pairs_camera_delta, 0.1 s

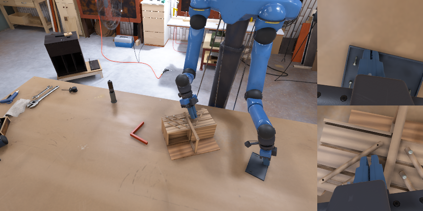R 208 63 1120, 34 92 22, -80 40 -44, 6. L 589 310 1038, 29 82 50, -52 57 -64, 2. Base. Camera 948, -1 -75 -67

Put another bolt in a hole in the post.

R: position x=+0 y=+0 z=+1 grip=-6 | L: position x=+0 y=-4 z=-4 rotation rx=-0.1 ry=+0.1 rz=-0.1 grip=-2
